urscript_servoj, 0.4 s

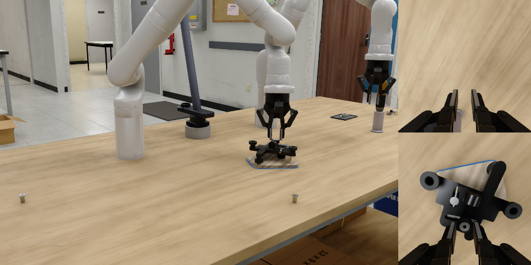R joints 32 41 -29 97 25 48 64, 369 36 850, 1 1 -100, -71 -71 -1, 26. L joints -17 24 0 104 0 53 78, 459 456 931, 0 0 -100, -87 -50 0, 20. Camera 1216 -934 1189, -76 59 -26, 61 79 0
servoj([0.5504, 0.7148, -0.4993, 1.6956, 0.4390, 0.8345, 1.1147]) # right
rq_move(177) # right
servoj([-0.3031, 0.4152, 0.0063, 1.8083, -0.0048, 0.9204, 1.3628]) # left
rq_move(194) # left

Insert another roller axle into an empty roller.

servoj([0.5437, 0.6978, -0.5099, 1.6855, 0.4279, 0.8612, 1.1238]) # right
rq_move(178) # right
